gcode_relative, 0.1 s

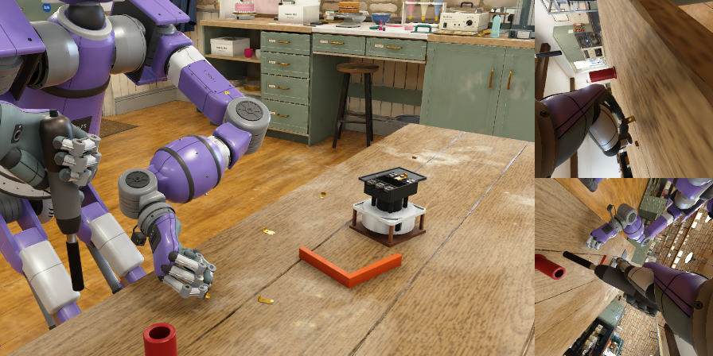R 573 -350 1047, 84 40 -38, -48 86 -15, 0, tips 65 96 79, 21 36 81, 5 32 72, -11 30 67. L 521 -127 785, 80 36 -47, -42 91 0, 1, tips 18 -35 105, 18 -59 107, 7 -45 65, -10 -42 57. Base. Camera 1017 -684 1254, -54 77 -36, 82 57 0

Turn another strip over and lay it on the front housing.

T2 G91 G1 X0.0 Y0.7 Z-1.3 A0.0 B0.0 C0.0 S0.4
